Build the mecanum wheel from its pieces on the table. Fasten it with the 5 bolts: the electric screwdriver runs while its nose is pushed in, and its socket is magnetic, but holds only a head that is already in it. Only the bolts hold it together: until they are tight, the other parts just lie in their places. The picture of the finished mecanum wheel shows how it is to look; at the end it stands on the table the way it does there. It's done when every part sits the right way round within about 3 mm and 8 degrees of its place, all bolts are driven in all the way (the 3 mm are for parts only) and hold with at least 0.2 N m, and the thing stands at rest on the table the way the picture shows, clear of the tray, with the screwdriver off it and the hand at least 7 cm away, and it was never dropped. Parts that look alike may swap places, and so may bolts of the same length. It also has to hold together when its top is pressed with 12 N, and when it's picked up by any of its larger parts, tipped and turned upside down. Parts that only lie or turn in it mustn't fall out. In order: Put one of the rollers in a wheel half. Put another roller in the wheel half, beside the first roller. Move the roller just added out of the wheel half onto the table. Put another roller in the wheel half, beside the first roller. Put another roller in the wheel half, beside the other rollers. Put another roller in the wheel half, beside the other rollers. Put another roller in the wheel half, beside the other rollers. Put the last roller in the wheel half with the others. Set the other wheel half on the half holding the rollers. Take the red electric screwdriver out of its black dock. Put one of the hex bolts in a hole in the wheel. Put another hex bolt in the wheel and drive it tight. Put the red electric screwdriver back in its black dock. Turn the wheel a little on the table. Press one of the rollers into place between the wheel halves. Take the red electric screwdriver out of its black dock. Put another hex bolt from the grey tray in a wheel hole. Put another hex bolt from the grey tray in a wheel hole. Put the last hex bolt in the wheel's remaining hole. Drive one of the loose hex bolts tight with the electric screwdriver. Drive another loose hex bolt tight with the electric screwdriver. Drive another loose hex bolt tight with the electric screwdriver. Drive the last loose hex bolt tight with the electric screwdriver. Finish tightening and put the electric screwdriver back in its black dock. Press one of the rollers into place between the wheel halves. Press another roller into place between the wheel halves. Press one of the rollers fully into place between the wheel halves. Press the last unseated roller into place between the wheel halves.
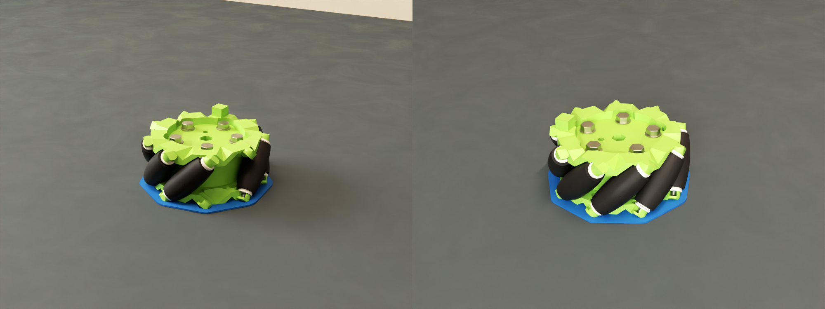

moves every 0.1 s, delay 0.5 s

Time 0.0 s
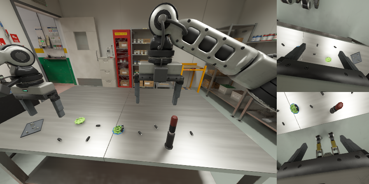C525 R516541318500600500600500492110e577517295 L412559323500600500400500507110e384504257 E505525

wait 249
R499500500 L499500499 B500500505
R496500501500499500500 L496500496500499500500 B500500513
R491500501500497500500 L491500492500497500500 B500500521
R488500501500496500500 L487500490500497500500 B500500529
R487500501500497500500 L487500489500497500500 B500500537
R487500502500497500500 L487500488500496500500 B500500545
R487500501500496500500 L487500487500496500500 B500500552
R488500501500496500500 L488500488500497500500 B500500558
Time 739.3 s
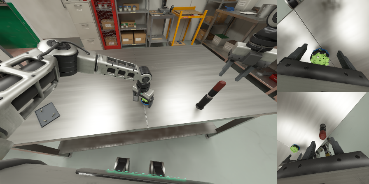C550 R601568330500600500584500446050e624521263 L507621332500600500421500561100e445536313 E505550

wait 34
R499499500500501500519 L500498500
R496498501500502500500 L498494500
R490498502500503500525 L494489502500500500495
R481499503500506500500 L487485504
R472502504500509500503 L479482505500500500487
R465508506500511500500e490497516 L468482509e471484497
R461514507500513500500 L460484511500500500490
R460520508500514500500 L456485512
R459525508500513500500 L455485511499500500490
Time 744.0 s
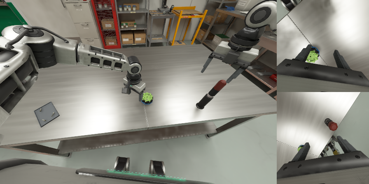C550 R585569333500600500572500431092e620519270 L493610336500600500421500561075e431527312 E505550

R460527506500513501500 L455486511
R461528506500513501500 L456487511500500500492e476493484
R461527506500514500500 L460489510
R460527506501514500500 L467492508
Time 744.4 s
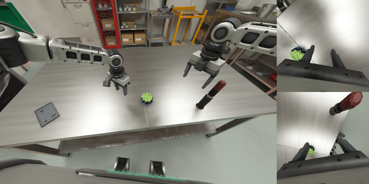C550 R567581336500600499557499418092e612522280 L474605340501600500421500561054e415524306 E505550

R460528506501513500500 L476495505
R461527506500513500500 L485496504
R461526506500514500500e466514515
R462526506501513500500 L499500500500500500503e501499500
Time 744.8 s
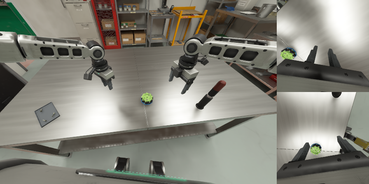C550 R550593338500600499539499408092e602528289 L455599344500600500421500561036e403522299 E505550

R464524507501512500500
R469522506500510501500 L501498500500500500495
R478521504500508501500 L500501499
R486517503501505500500
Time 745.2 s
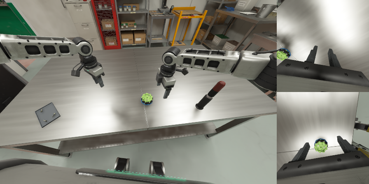C550 R533605341501600499520499402092e589535297 L444597347501600500421500561036e398522295 E505550

R493511501
R497505500 L500500500
R500502500
hold
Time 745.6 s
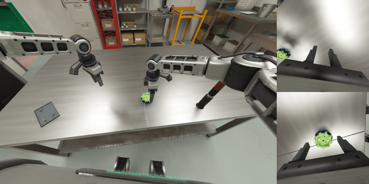C550 R518614343501600499502499400092e573540302 L443595347501600500421500561034e398520295 E505550

hold
hold
hold
hold
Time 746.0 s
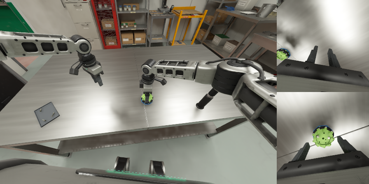C550 R514620344501600500497500400092e569543302 L443595347501600500421500561034e398520295 E505550

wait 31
R500501500
R500502499
R500504499
R500506499
R499507500
R499506500
R500504500
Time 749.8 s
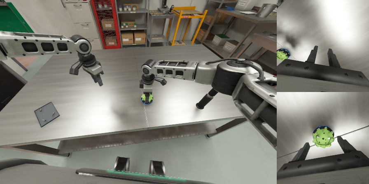C550 R514620344501600500497500400092e569543302 L443595347501600500421500561034e398520295 E505550

R500502499
hold
R500500500500501500495
hold
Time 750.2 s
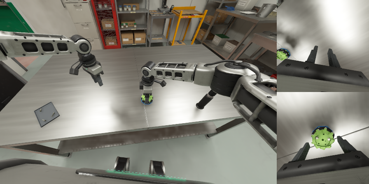C550 R514622344501600500497500400092e568545302 L443595347501600500421500561034e398520295 E505550

R500500500500500500495
hold
R500500500500500500495
hold
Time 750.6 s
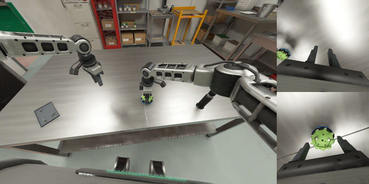C550 R514623343501600500497500400087e568545302 L443595347501600500421500561034e398520295 E505550

R500500500500500500495
hold
R500500500500500500495
hold
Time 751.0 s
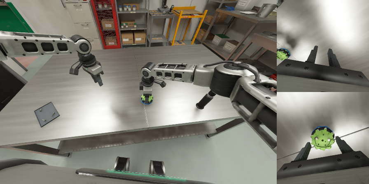C550 R514623343501600500497500400077e568545302 L443595347501600500421500561034e398520295 E505550

R500500500500500500495
hold
hold
hold
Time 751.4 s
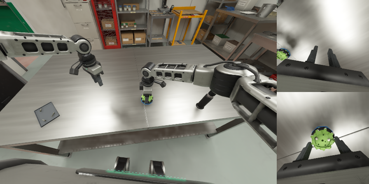C550 R514623343501600500497500400075e568545302 L443595347501600500421500561034e398520295 E505550

hold
hold
hold
hold
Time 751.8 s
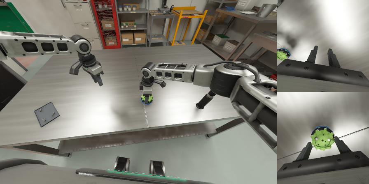C550 R514623343501600500497500400075e568545302 L443595347501600500421500561034e398520295 E505550

hold
R500499500
R500497500
R500495500
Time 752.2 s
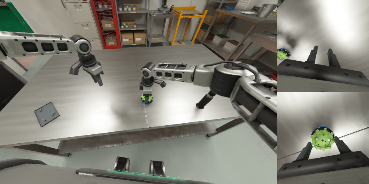C550 R514623343501600500497500400075e568545302 L443595347501600500421500561034e398520295 E505550

R500495500
R500497500
R500498500500499500500
R500499500500496500500
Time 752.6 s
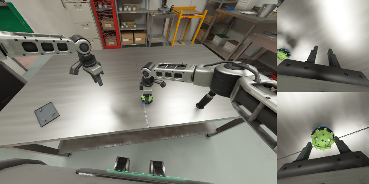C550 R514623343501600500497500400075e568545302 L443595347501600500421500561034e398520295 E505550

R500500500500492500500
R500500499500485500500e500497500
R500500498500479500500
R500499498500475500500
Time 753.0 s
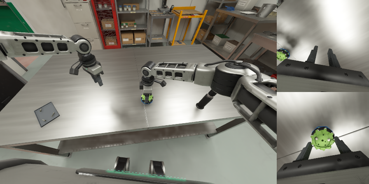C550 R514622343501600500497500400075e569545302 L443595347501600500421500561034e398520295 E505550

R501500498499474500500
R501499499500475500500
R500500499500477500500
R500500499500482500500e500496501
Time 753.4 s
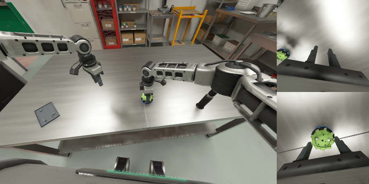C550 R514622343500600500518500402075e569545302 L443596347501600500421500561034e398520295 E505550

R500500499500488500500
R500500500500494500500
R501502500
R500503500
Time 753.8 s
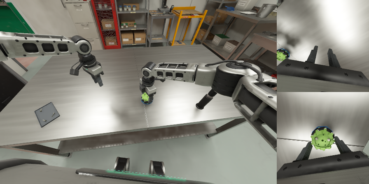C550 R514622342500600500549500413075e569545302 L443596347501600500421500561034e398520295 E505550

R500503500
R500503500
hold
R500501500
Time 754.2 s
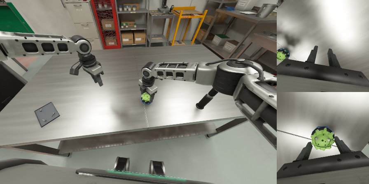C550 R514622342500600500562500421075e569544302 L443596347501600500421500561034e398520295 E505550

R500501500500500500521
hold
hold
hold
